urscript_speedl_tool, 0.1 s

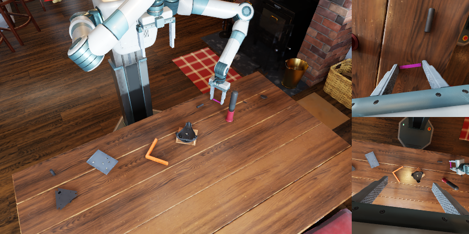R -89 638 957, -1 100 1, 87 0 49, 128. L 253 1208 1209, 0 100 0, -79 0 61, 69. Base. Camera 1220, -1 75 66, 100 2 0

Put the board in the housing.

speedl(in_tool([0.000, 0.000, 0.000, 0.00, 0.00, 0.00]), a=5) # right
rq_move(0) # right
speedl(in_tool([0.002, -0.004, 0.005, 0.00, 0.00, 0.00]), a=5) # left
rq_move(118) # left
set_base([0.000, 0.000, 0.00])
